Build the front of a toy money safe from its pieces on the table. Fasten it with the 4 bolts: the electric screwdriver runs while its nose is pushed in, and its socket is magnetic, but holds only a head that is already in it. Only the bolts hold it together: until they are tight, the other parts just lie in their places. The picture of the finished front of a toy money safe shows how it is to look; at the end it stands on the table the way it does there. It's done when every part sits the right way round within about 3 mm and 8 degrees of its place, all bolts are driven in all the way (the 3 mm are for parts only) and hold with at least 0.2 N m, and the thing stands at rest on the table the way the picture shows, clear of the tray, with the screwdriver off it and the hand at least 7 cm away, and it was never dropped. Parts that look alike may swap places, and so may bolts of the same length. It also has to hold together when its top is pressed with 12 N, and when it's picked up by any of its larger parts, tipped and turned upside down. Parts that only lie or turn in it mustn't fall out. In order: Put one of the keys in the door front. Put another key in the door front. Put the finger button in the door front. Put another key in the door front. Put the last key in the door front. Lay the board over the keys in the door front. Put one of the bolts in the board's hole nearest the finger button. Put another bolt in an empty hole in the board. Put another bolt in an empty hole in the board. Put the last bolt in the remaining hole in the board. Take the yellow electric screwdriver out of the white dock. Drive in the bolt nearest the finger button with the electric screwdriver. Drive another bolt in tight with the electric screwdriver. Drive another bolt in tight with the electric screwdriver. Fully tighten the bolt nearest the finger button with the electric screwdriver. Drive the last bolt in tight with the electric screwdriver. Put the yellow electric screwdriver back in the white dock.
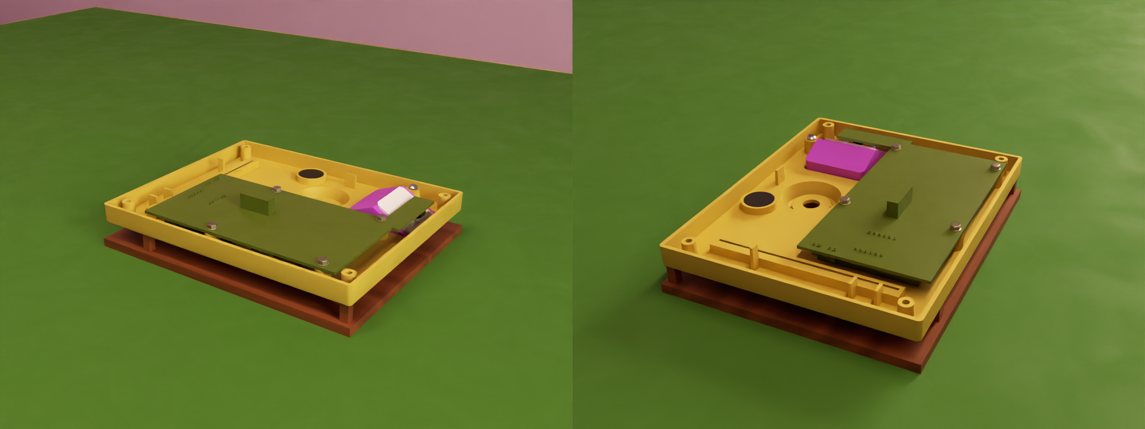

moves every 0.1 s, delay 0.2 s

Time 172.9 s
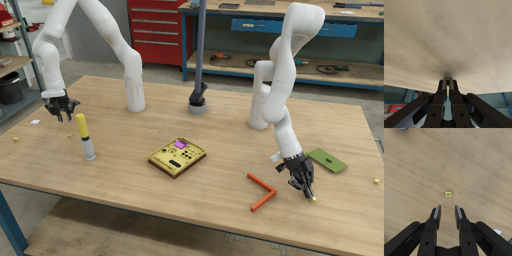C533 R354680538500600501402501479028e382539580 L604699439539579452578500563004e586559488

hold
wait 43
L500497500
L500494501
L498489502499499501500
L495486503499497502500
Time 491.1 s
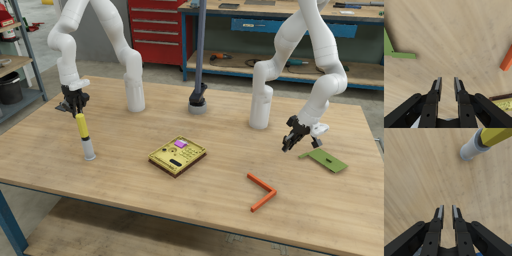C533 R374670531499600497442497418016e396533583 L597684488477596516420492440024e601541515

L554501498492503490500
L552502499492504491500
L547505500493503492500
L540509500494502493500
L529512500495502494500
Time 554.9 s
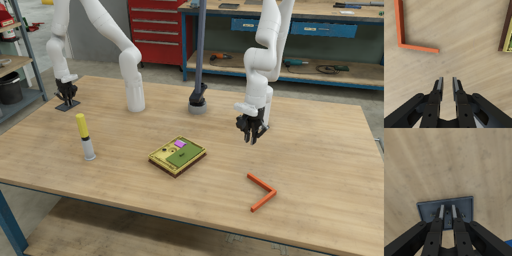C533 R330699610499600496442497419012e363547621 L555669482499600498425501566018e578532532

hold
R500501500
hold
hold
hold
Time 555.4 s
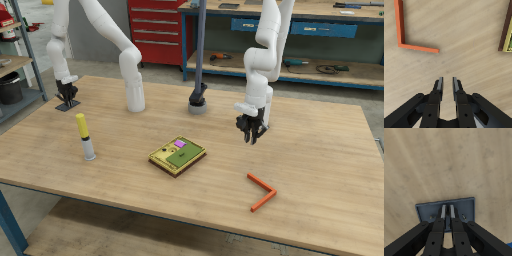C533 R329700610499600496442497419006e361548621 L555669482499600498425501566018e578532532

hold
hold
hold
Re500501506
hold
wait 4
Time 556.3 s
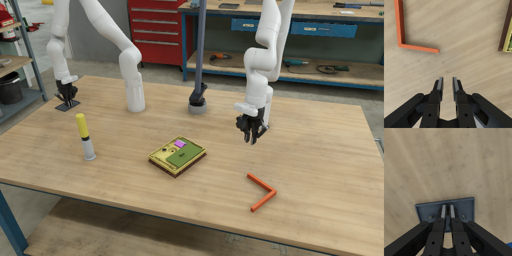C533 R329700610499600496442497419006e361548622 L555669482499600498425501566018e578532532

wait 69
R500499500
R500495500
R502490499501500500500
R505485497501499500500
R512481493502497499500
R519477489503495497500
R528478484504493495500
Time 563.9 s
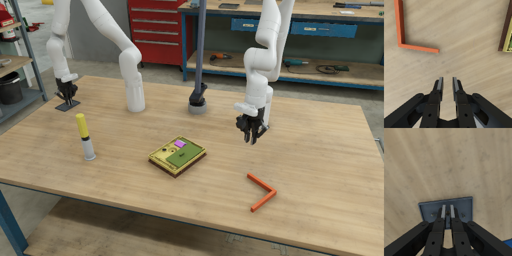C533 R331696609499600497442497419006e365546621 L555669482499600498425501566018e578532532

R534481480504491494500
R541487477505490493500
R544492475506490493500
R547496474506489492500
R546497472505489492500
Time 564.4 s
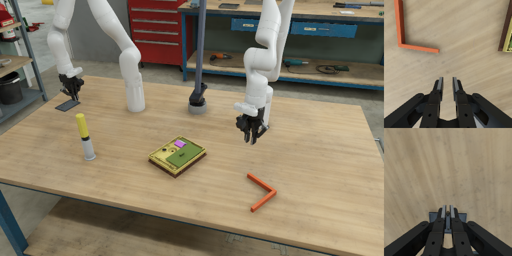C533 R346685600507600504454507411006e376538612 L555669482499600498425501566018e578532532

R546497471504489491500
R547497472504489491500
R548499473504489490500
R546501474504489490500
R545502473504489490500
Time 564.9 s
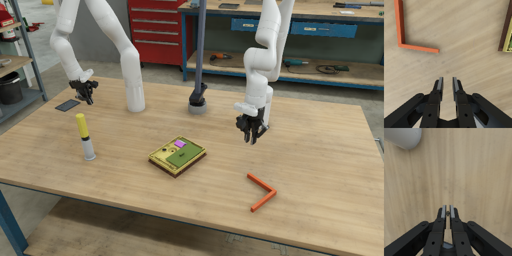C533 R371683586519597517475521406006e380536600 L555669482499600498425501566018e578532532

R545501470503490490500
R546500470503490489500
R547500472502490488500
R547500472502490488500
R545501470502491489500
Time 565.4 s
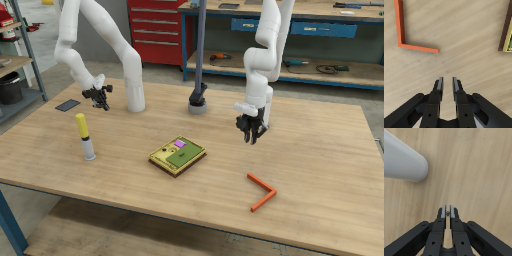C533 R395683571531591529499531405006e375541584 L555669482499600498425501566018e578532532

R544500470502491489500
R544498472502491488500
R544498472501491488500
R545499473501491488500
R547500473501492487500
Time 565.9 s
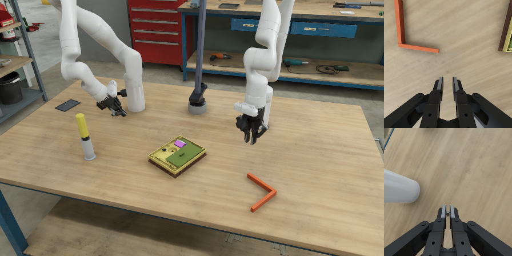C533 R419682556543582539522532408006e370551564 L555669482499600498425501566018e578532532

R549501472501492487500
R550500471501492487500
R549498470501492487500
R548497471500493487500
R546496473500494487500
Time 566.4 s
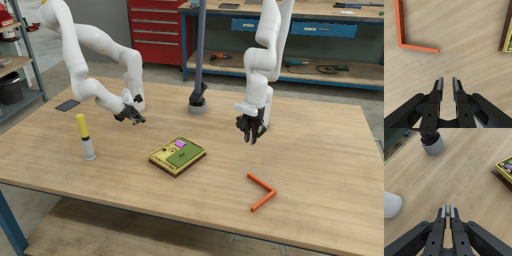C533 R444682541553570549544527414006e369567542 L555669482499600498425501566018e578532532

R547497473500494487500
R547499471500494487500
R548500472500494486500
R546498472500494486500
R542500473500495487500
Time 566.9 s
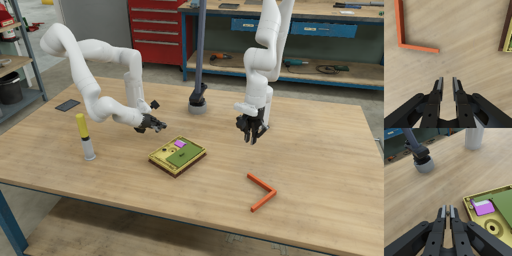C533 R469680526561556556560515421006e376587523 L555669482499600498425501566018e578532532

R535506476499496489500
R526511482499497491500
R520514488500498494500
R513515493500500496500
R506515498
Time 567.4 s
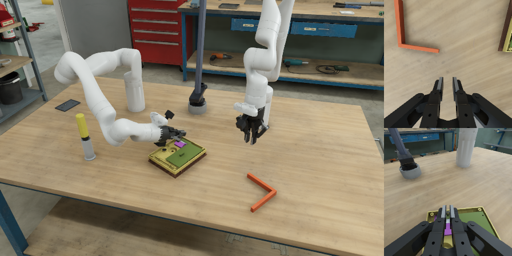C533 R489682513566543562569500427006e388608509 L555669482499600498425501566018e578532532

R501512499
R500508500499500500500
R500505501
hold
hold
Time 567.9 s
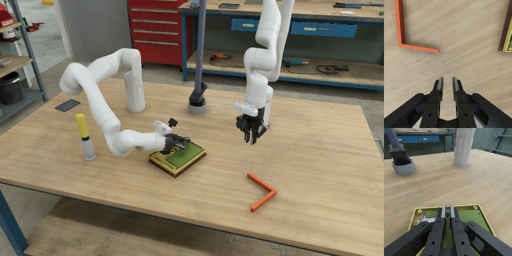C533 R493689511567540562569497428006e390616507 L555669482499600498425501566018e578532532

hold
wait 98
R501500501
hold
R501501501
R500503500
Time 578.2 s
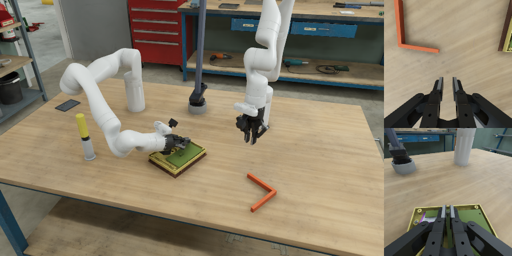C533 R493689511567540562569497428006e390616507 L555669482499600498425501566018e578532532

hold
R500502500
R500501500
hold
hold
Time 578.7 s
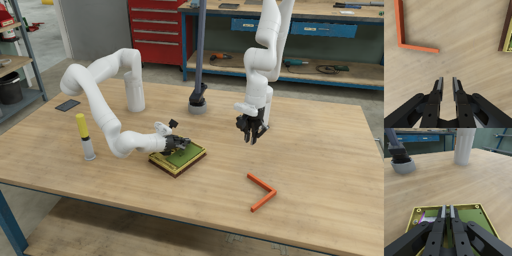C533 R493690511567540562569497428006e390617507 L555669482499600498425501566018e578532532

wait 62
R500501500
hold
hold
R500501500
hold
hold
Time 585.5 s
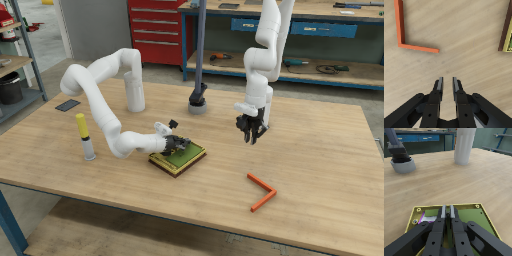C533 R493691511567540562569497428006e390617507 L555669482499600498425501566018e578532532

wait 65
R501500500500500500515
R501500500500500500509
hold
hold
hold
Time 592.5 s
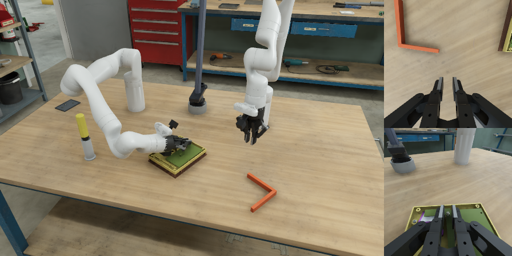C533 R493691511567541562569497428023e390618507 L555669482499600498425501566018e578532532

hold
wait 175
R499499500
R499496500
R499491500
R499486500501501501500
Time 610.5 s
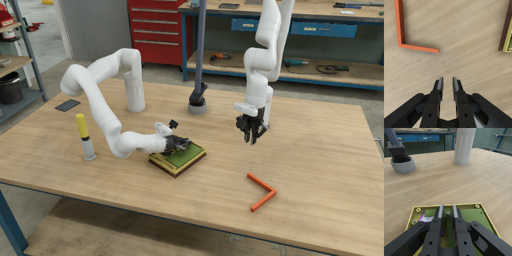C533 R493691511567540562569497428015e390618507 L555669482499600498425501566018e578532532

R496484502502502504500
R489484506504503507500
R482486510506505510500
R476492514508508515500
R472496517510511518496
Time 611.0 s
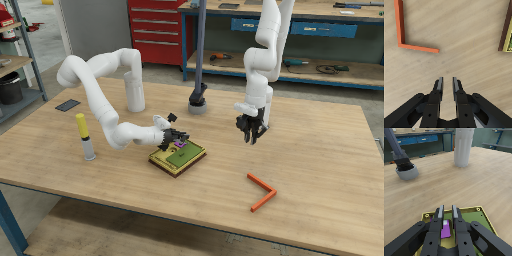C533 R490683513566543562566505425015e389610509 L555669482499600498425501566018e578532532

R468499519511512520500
R465501520511513521500
R466500521511514521500
R465500521511515520500
R466500521511515520500
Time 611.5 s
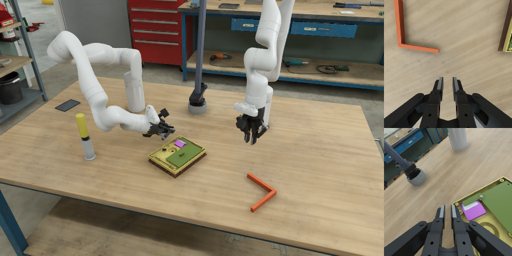C533 R475682523562554557541540418012e383590518 L555669482499600498425501566018e578532532

R466501521511515520500
R467501521510515520500
R466501520510516519500
R467501519510516519500
R465502519509517519500
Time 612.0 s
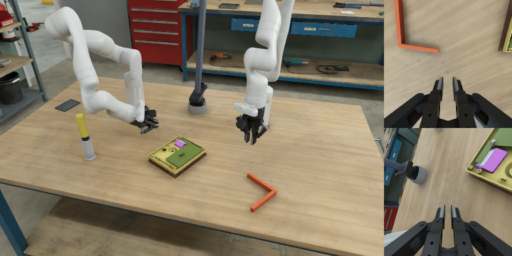C533 R457682534556565552498564423011e382571530 L555669482499600498425501566018e578532532

R465501520509517519500
R464501521509518519500
R465500522508518518500
R465499522508519518500
R465499523508519518500
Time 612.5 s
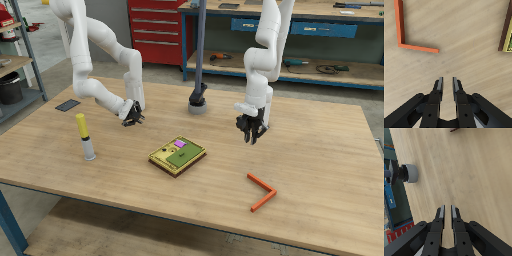C533 R438684544549574547452567444011e385557542 L555669482499600498425501566018e578532532

R465500522508519517500
R466501521507520517500
R466501520507521517500
R465499520507521516500
R464497520506521516500
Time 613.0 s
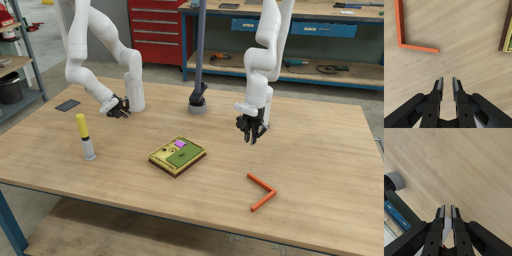C533 R420684556541582541418552478011e389547554 L555669482499600498425501566018e578532532

R465499520505521516500
R466501521506521515500
R465502520506522514500
R464502519505523514500
R466501520504523514500
